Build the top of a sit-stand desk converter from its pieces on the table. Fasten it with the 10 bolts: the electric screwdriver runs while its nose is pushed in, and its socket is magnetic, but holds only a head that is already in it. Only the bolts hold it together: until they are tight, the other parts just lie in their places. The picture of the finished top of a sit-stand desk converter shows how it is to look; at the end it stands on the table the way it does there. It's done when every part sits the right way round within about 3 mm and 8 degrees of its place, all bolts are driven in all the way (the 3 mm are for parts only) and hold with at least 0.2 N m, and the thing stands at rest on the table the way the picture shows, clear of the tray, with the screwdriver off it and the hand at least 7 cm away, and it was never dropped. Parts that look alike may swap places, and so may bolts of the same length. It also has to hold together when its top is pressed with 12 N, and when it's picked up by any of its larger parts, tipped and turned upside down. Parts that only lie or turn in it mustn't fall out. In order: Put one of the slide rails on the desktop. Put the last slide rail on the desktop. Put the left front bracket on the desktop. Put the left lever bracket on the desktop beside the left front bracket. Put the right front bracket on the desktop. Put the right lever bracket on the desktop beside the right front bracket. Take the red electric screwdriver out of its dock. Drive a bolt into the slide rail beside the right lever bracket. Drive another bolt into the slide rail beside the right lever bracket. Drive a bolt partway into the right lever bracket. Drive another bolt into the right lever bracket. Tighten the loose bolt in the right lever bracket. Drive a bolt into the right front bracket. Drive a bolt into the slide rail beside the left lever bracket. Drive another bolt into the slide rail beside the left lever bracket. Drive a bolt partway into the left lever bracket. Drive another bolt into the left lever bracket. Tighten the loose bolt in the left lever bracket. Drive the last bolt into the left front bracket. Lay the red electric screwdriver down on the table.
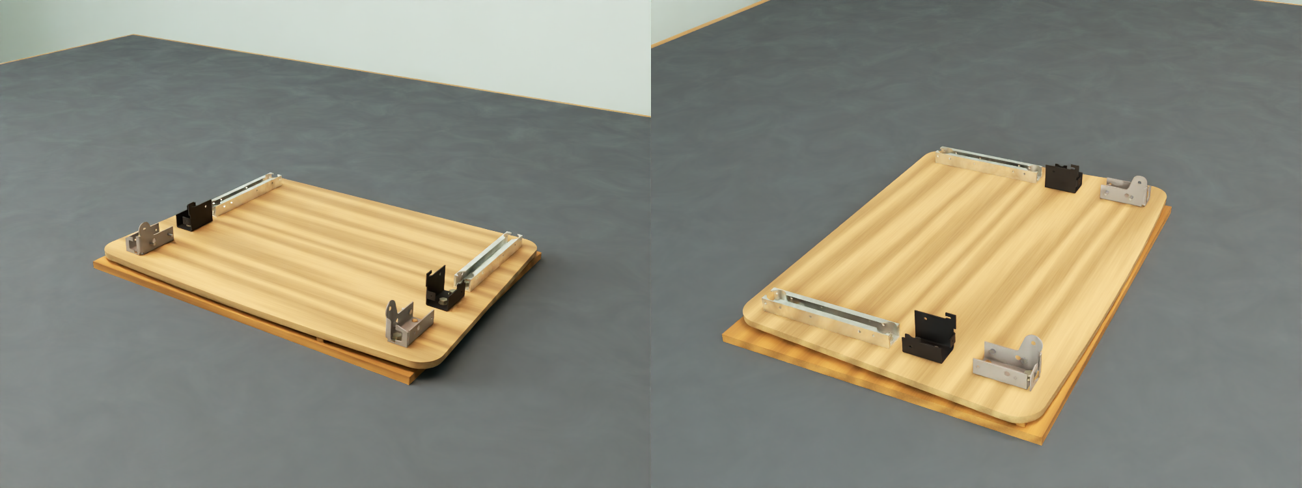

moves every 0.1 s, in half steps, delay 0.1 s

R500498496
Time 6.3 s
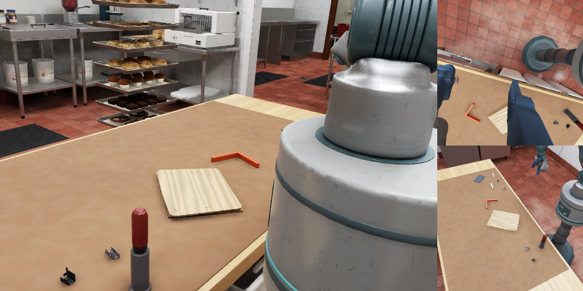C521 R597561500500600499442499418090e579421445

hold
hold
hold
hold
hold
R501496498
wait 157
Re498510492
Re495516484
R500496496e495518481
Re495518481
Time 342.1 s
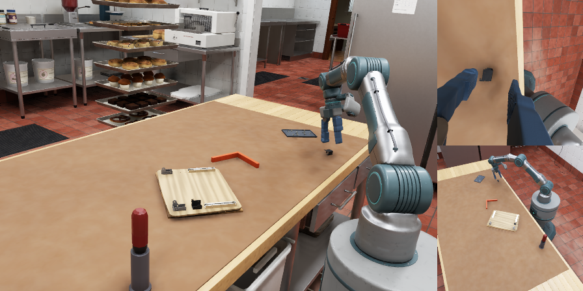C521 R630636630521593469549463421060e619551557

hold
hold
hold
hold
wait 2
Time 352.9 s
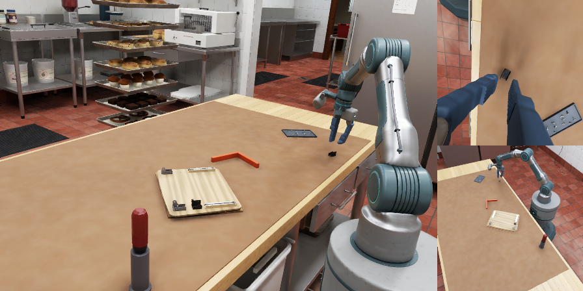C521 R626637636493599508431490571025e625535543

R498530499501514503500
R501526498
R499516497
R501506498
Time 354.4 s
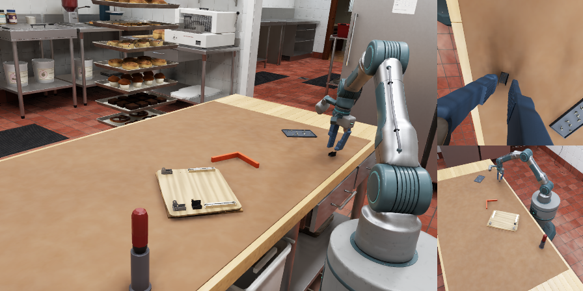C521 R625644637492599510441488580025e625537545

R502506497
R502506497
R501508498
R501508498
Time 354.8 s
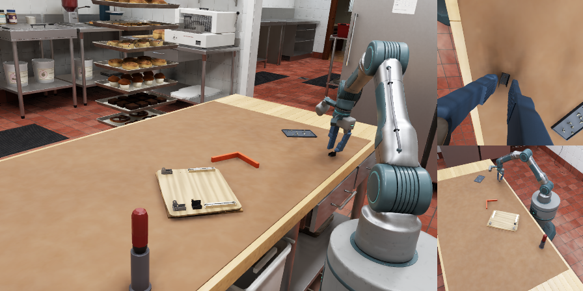C521 R626645637492599510441488580025e625537545

R499506497
R500506496
R500506496
R502506497
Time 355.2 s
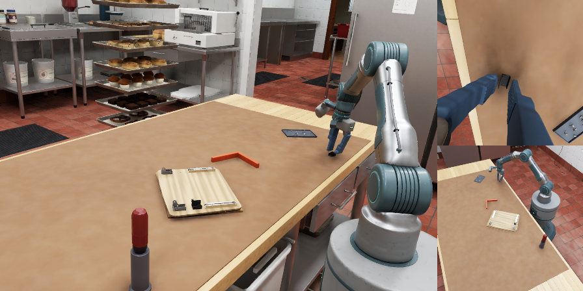C521 R626647637492599510441488580025e625538546

R501504498
R499504497
R499506497
R499506497
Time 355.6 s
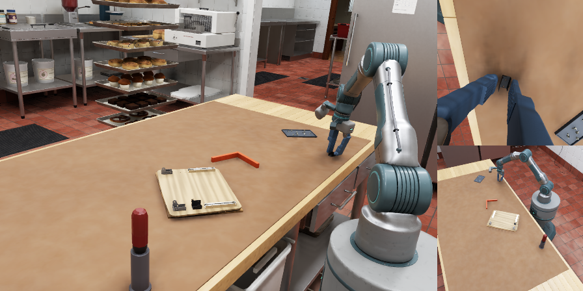C521 R626649637492599509441488580025e626539547

R501506498
R501506498
R501506498
R501506498
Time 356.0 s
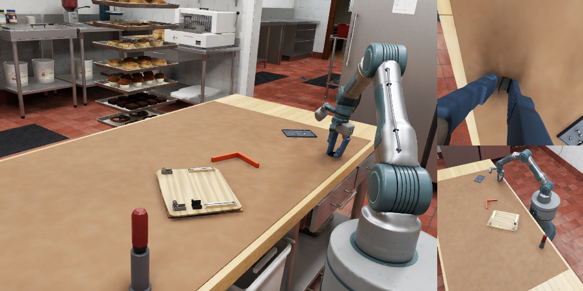C521 R626651637492599510441488580025e626539547

hold
R501504498
R501504498500500500486
R501498498
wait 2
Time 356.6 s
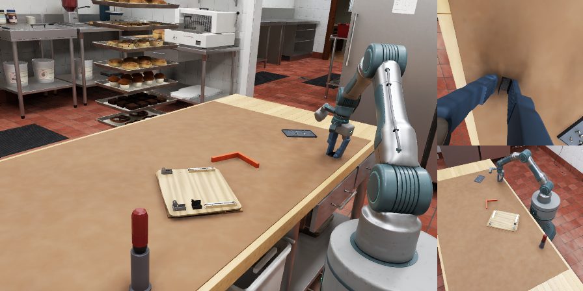C521 R626652637492599510441488580023e626540548

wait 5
R499496497
R499494497
R499486497
R501476498
R501468498
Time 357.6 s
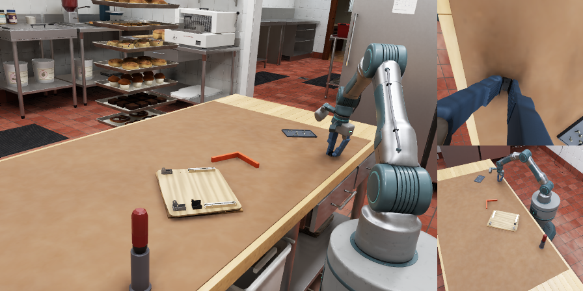C521 R626651637492599510441488580017e626539547

R501460498
R501458498
R501464498
R502474497
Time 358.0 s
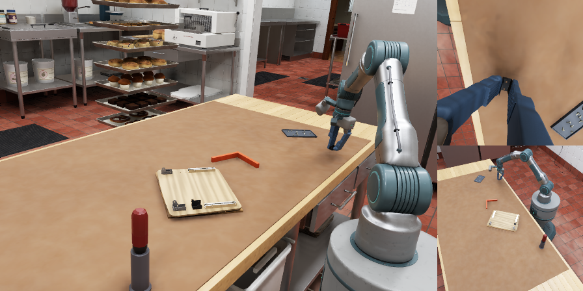C521 R626644637492599510441487580017e625537545

hold
R501494498
hold
hold
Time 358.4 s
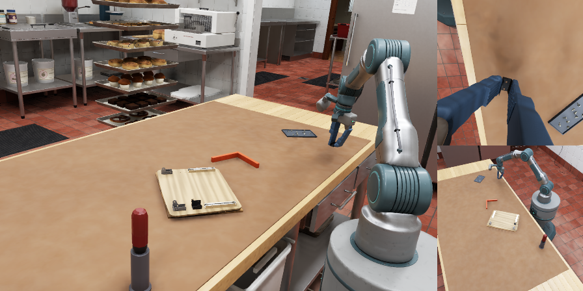C521 R626641637492599510441488580017e625536544

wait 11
R497492496
R492482493
R478476486500502500500
R456478476
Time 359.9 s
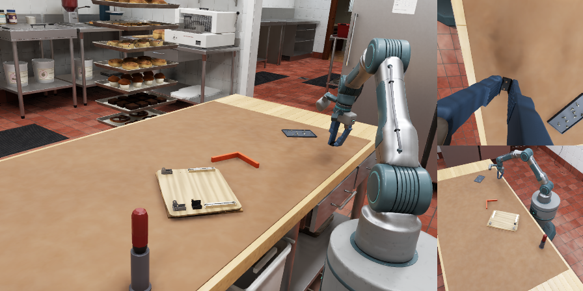C521 R625639637492599510441488580017e625535543

R432484467500504500500
R411492458500506500500
R402496450500506500500
R403496448500506500500
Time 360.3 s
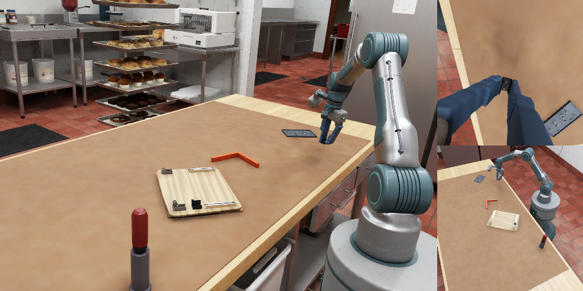C521 R612637630493599510444488582017e619530538

R406496450499506502500
R404496451499506502500
R404496451499506502500
R408494456499506502500
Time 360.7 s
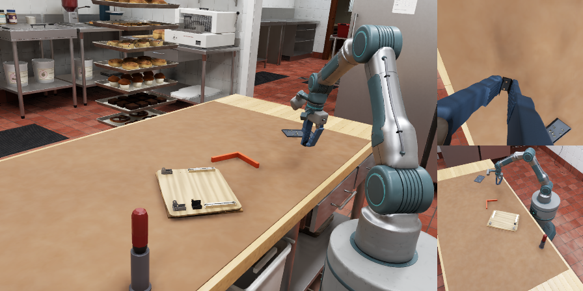C521 R591637620494599510448488584017e610526531

R411496458499506502500
R409496454499504502500
R405496449500504500500
R403496448500506500500
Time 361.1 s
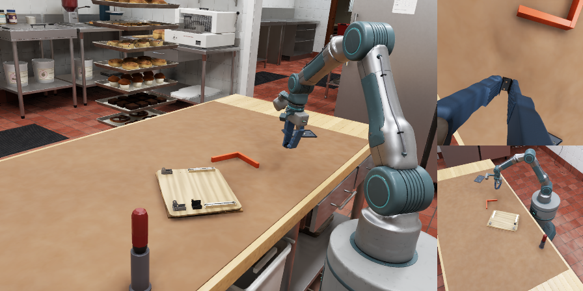C521 R571636611494599511451488587017e602524526

R402498450499506502500
R403498448499506502500
R406498450499506502500
R409498454499506502500
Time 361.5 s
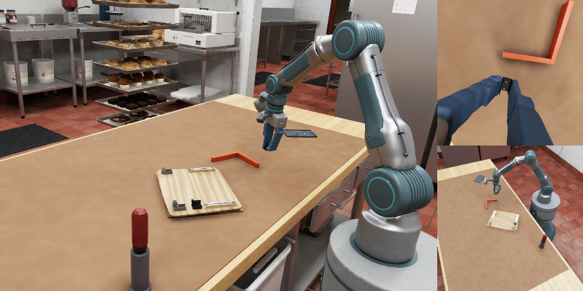C521 R550636601495599511455488589017e593523522

R411498455499506502500
R408498451499506502500
R406496447500506500500
R404494446500506500500
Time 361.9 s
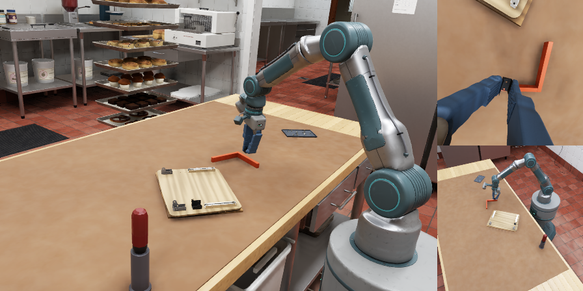C521 R531636592496599511460488591017e585525519

R404494446499506502500
R403496448499506502500
R405496452499506502500
R411498455
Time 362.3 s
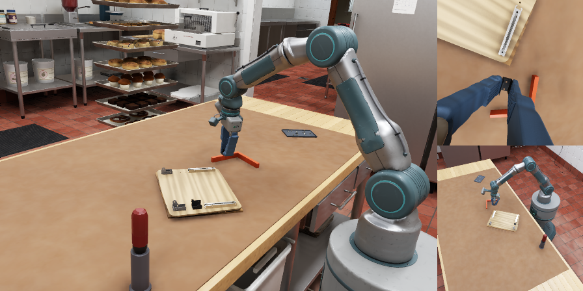C521 R510636581497599511464488593017e575528515

R412498456501504503500
R407500453501506503500
R407502453500506500500
R413506459500506500500
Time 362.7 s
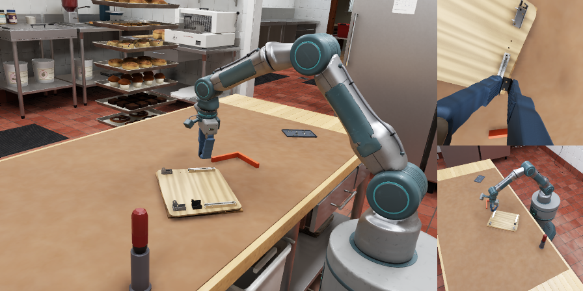C521 R490636572497599512468488594017e564534513

R435516468
R462526481499502502500
R483530493
R495528497
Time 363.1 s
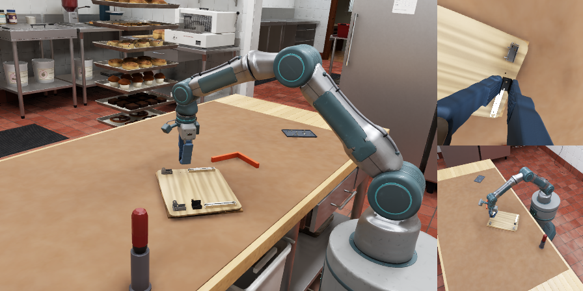C521 R476640565498599512471488595017e554541512

R500522500
R503516499
R503508499
hold
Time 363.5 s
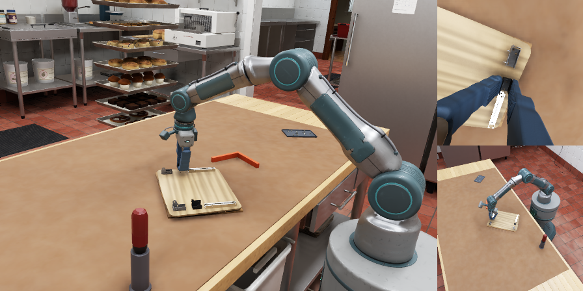C521 R475645565497599512471488595017e553544513

R503498499
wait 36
R501500498
R502504497501500503500
R502508497
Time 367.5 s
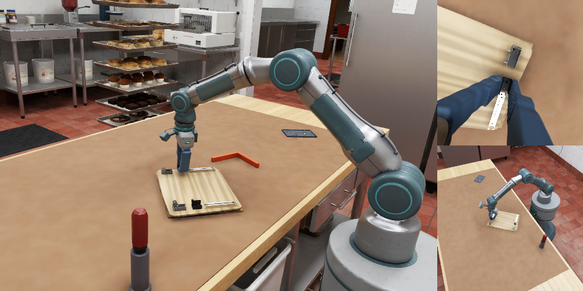C521 R475646565497599512471488595017e553544513

R500506500
R500504500
R503502499
R503500499
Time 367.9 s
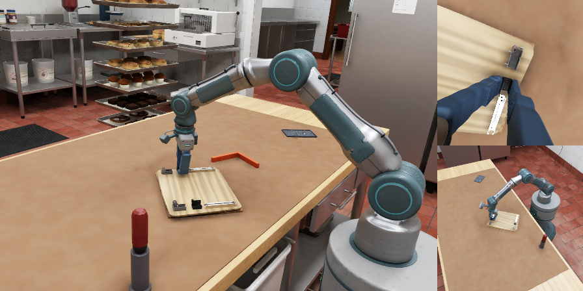C521 R475648565496599512471488595017e552544513

R503502499
hold
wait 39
R503498499500502500500
hold
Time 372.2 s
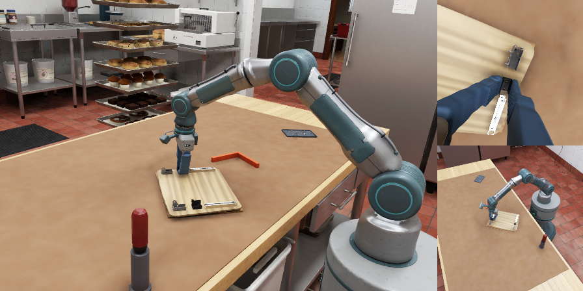C521 R475648565496599512471487595017e552544513

R503500499
R503502499
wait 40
R503500502
R504502500
hold
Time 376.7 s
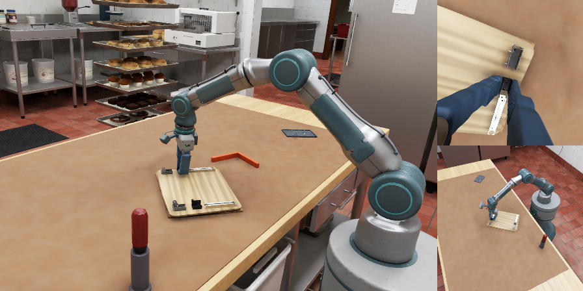C521 R475648565496599512472487595017e552544513

R503498499
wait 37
R503498499500500500514
R503498499500500500508
hold
hold
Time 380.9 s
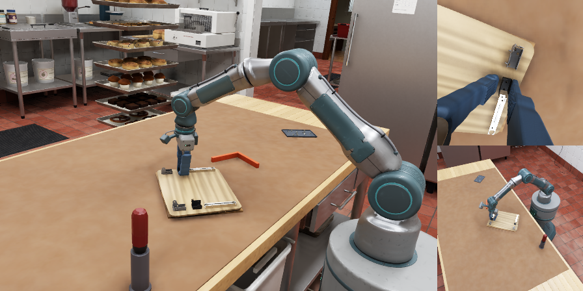C521 R475648565496599512472487595030e553544513

hold
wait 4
R500496500
R501494503
R501484503
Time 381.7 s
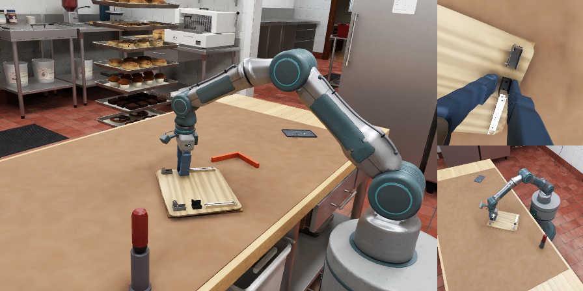C521 R475648565497599512472488595025e552544513

R502468501
R500458500
R500458500
R502472501
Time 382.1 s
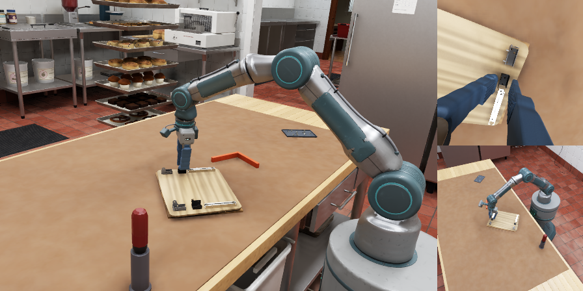C521 R475642565496599512472487595025e554542512

R503486499
hold
hold
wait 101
R502492497499500502527
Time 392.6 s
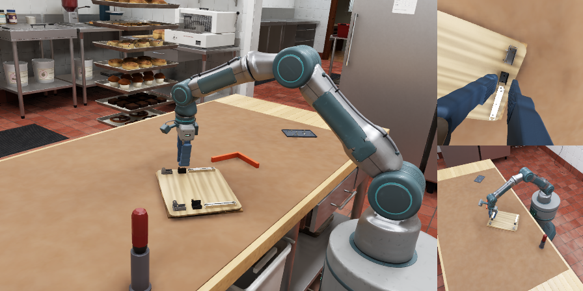C521 R475639566497599512472487595025e554541512

R501484489496496500500
R501474473489492499500
R501468445478486499500
R502464419468478500500
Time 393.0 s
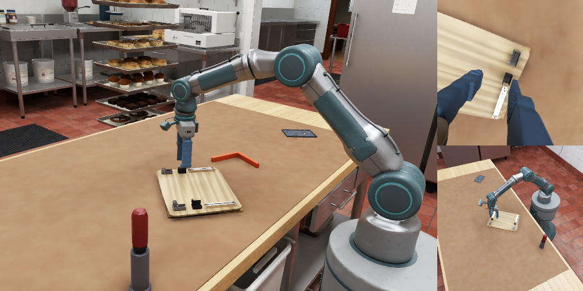C521 R475635559496600503467496594052e556540511

R502464398459472500500
R501464388453470502500
R501466391453470506500
R504466395453472510500
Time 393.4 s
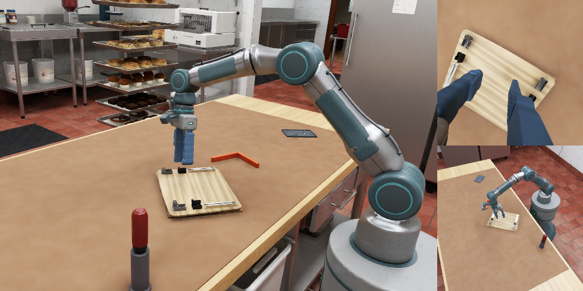C521 R474629540497597476450519585052e556539510

R506464395453472515500
R505462393451472518500
R503460392452474521500
R502460394452478524500
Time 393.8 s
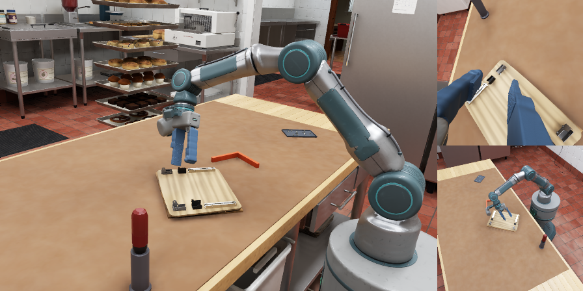C521 R475622518495583445431537562052e557537509

R501462395454482525500
R501464395457486529500
R500462393456488533500
R500460393457492536500
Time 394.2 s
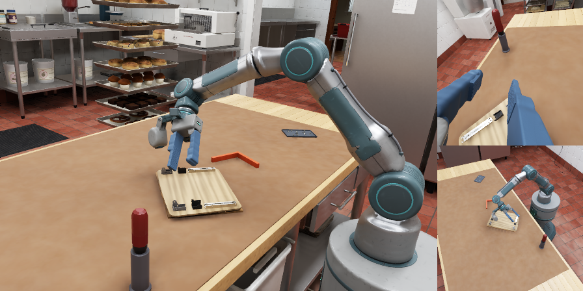C521 R474614495490560421417539540052e558535506

R498460401460496535500
R499460403463498537500
R499460399464502540500
R499460394464506540500
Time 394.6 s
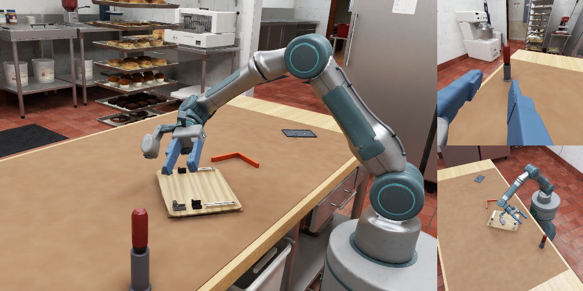C521 R473606474480532408407524528052e559533502

R500462402469510540500
R503468417473512536500
R504474436480510528500
R504482456488508518500
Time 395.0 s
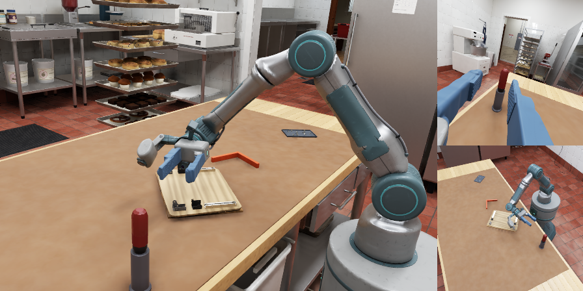C521 R473599454468506405405504532052e559530494

R503490479493504508500
R503496495
hold
hold
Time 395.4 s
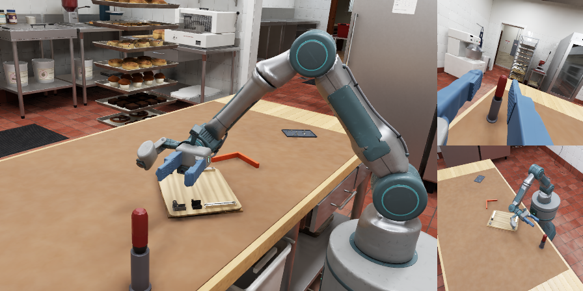C521 R472597450466500406406501534052e559529491

hold
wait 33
R502500497
R500510488
R495524476
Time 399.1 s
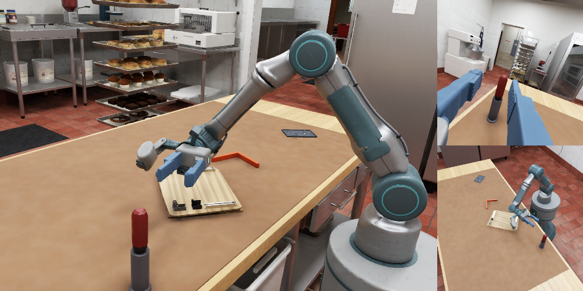C521 R472598450466500406406501534052e559530491

R488542464499498502500
R485552457
R484554459
R484550459
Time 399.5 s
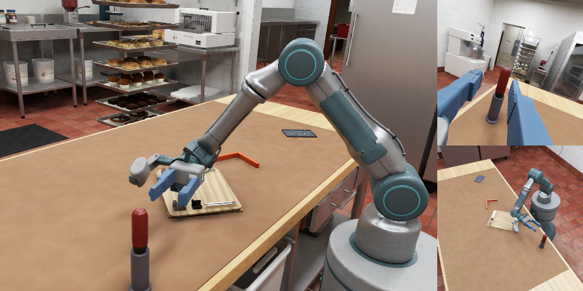C521 R469608442467499406406500533052e552535489

R486552456
R489546457500500500500
R492534468
R495518484
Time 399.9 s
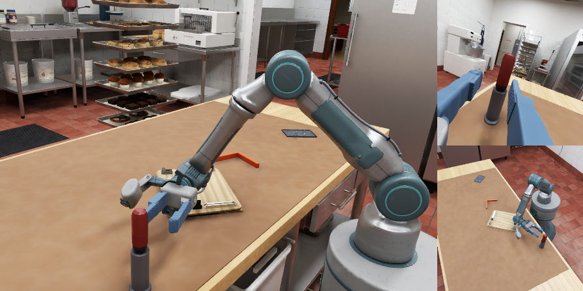C521 R466618433467499406406500533052e544542485

R501508494
hold
hold
R502496501
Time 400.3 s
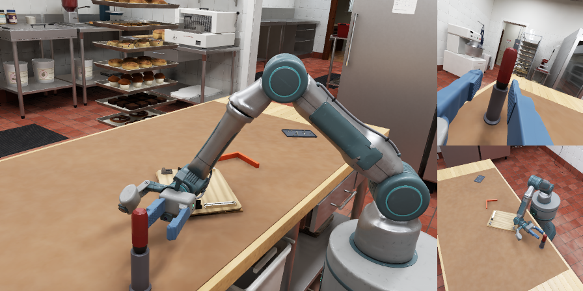C521 R465621431467499406406500533052e542544484

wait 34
R502496497
R499494490
R495492481
R492492473
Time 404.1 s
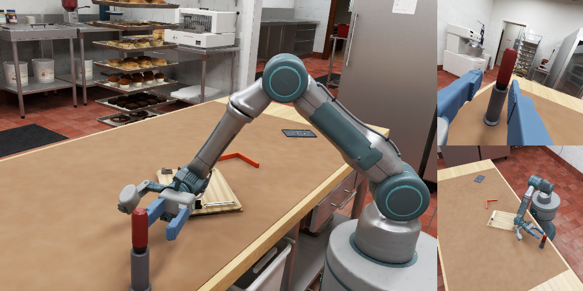C521 R465620431467499406406500533052e542544484

R492494468
R493496471
R492498473
R491498472
